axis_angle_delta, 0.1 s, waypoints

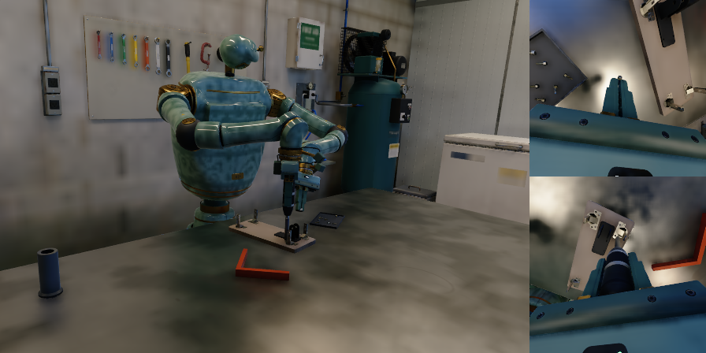R 586 -153 143, 0 0 -100, 71 -70 0, 33. L 474 23 62, 30 -41 -86, -42 -87 26, 2. Base. Camera 1353 -945 447, -72 66 -21, 67 75 4

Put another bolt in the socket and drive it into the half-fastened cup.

right position: 0.0 -0.1 -0.6; rotation: 0.85 0.33 0.42 0.9; gripper: 0.0
left position: -2.7 -7.6 1.0; rotation: -0.28 -0.78 -0.56 31.2; gripper: 0.0
base: 0.0 0.1 0.0
